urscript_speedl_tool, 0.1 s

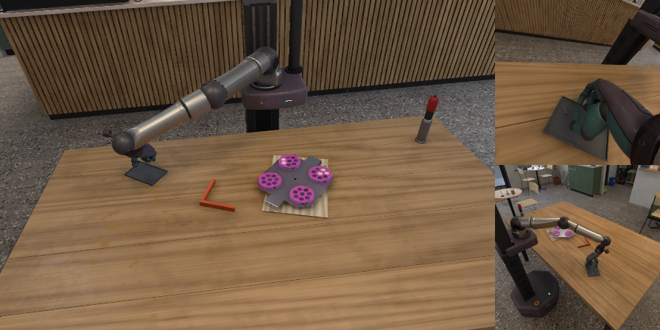R -467 836 1085, -30 94 16, 46 0 89, 6, tips 17 32 106, 18 62 108, 6 43 74, -10 40 66, -21 40 60. Base. Camera 877, -3 62 78, 100 4 0

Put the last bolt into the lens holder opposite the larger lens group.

speedl(in_tool([0.004, 0.001, 0.017, 0.00, 0.00, 0.00]), a=5)
rq_move(239)
set_thumb([0.000, 0.000, 0.000])
set_index([0.000, 0.000, 0.000])
set_middle([0.000, 0.000, 0.000])
set_ring([0.000, 0.000, 0.000])
set_little([0.000, 0.000, 0.000])
set_base([0.000, 0.000, 0.00])
